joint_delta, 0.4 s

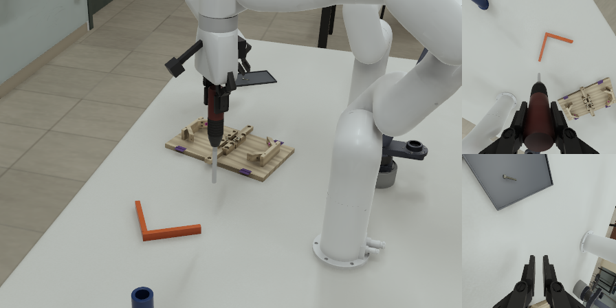R joints -7 21 7 110 -9 83 84, 449 -366 108, -55 -11 -83, -81 -13 56, 11. L joints -2 -36 0 131 1 85 42, 353 334 335, -1 -1 -100, 69 -72 0, 34. Camera 65 1464 896, 19 -84 -51, -97 -24 4

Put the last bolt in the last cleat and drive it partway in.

R522594431389495583742500 L500500500498500502500466
